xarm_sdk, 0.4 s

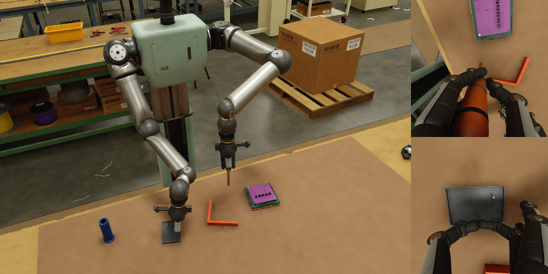R 545 -174 26, -9 -13 -99, -98 20 7, 0, tips 0 -9 128, 23 80 144, 0 5 130, -23 78 145. L 442 113 190, -7 4 -100, 94 -33 -8, 22, tips 0 18 145, 23 4 144, 0 -22 148, -23 7 141. Base. Camera 1501 -323 1190, -77 25 -59, 34 94 -5
right.set_servo_cartesian([545.1, -173.8, 26.0, 176.2, -8.4, -101.2])
right.set_gripper_position(0)
right.move_thumb(0.0, -8.6, 128.2)
right.move_index(23.0, 80.1, 144.3)
right.move_middle(0.0, 5.0, 130.1)
right.move_ring(-23.0, 78.0, 144.7)
left.set_servo_cartesian([442.4, 112.6, 190.3, -175.4, -1.0, 70.3])
left.set_gripper_position(149)
left.move_thumb(0.0, 18.0, 145.1)
left.move_index(23.0, 3.9, 143.7)
left.move_middle(0.0, -21.8, 147.6)
left.move_ring(-23.0, 6.7, 141.3)
base.move(0.0, 0.0, 0.0)

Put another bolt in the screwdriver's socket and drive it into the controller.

right.set_servo_cartesian([545.2, -173.1, 27.9, 176.2, -8.4, -101.2])
right.move_thumb(0.0, -1.8, 123.4)
right.move_index(23.0, 77.2, 144.8)
right.move_middle(0.0, -6.0, 124.1)
right.move_ring(-23.0, 77.6, 144.9)
left.set_servo_cartesian([442.4, 112.6, 191.0, -175.4, -1.1, 70.3])
left.set_gripper_position(47)
left.move_thumb(0.0, -0.9, 137.2)
left.move_index(23.0, 3.8, 143.9)
left.move_middle(0.0, 7.5, 135.0)
left.move_ring(-23.0, 6.9, 141.2)
